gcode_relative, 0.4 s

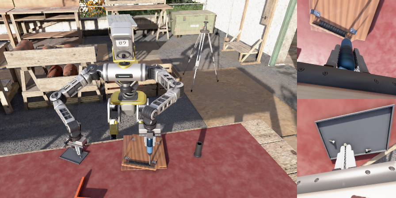R 470 -265 15, 0 0 -100, -32 -95 0, 2. L 567 176 187, 0 1 -100, -2 100 1, 32. Base. Camera 1407 168 1005, -85 0 -53, 0 100 0

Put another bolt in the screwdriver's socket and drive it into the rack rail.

T1 G91 G1 X0.0 Y0.0 Z0.0 A0.0 B0.0 C0.0 S0.0
T2 G91 G1 X1.1 Y0.4 Z0.5 A0.0 B0.0 C0.0 S22.4
